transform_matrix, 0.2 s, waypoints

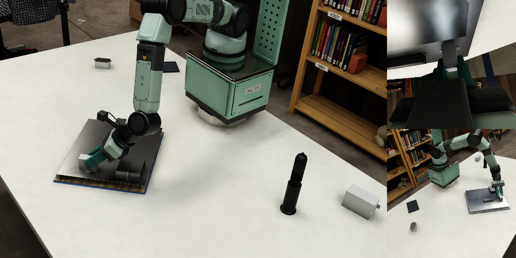R 578 50 825, 51 -50 -70, 71 71 0, 24. Camera 1040 1033 1687, -54 -62 -57, -78 62 7
matrix: -0.494 0.706 0.508 0.578 0.496 0.708 -0.502 0.050 -0.714 0.004 -0.700 0.825; gripper: 0.024

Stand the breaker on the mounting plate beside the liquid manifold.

matrix: -0.497 0.706 0.505 0.578 0.490 0.708 -0.508 0.049 -0.716 -0.005 -0.698 0.824; gripper: 0.039
